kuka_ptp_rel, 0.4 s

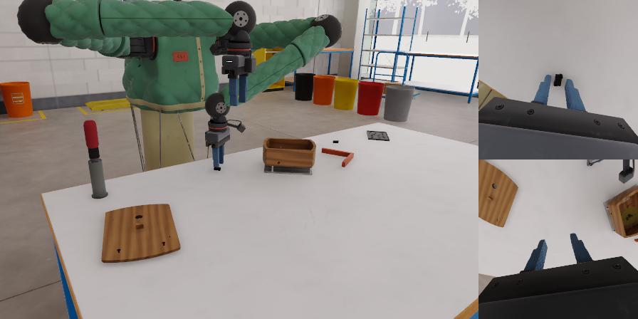R joints 99 42 -94 104 -83 91 31, 775 -163 301, 0 -1 -100, -51 86 0, 46. L joints 97 14 -121 117 82 -61 -42, 549 -96 31, 1 0 -100, 57 -82 0, 28. Torso joints 652. Camera 1578 -705 477, -78 53 -34, 56 83 1

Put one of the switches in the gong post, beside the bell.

R: PTP_REL {A1 -0.02, A2 -0.02, A3 -0.01, A4 -0.05, A5 0.00, A6 0.00, A7 -0.02}
L: PTP_REL {A1 -1.07, A2 -0.42, A3 -0.54, A4 -0.75, A5 -0.98, A6 0.33, A7 -0.32}
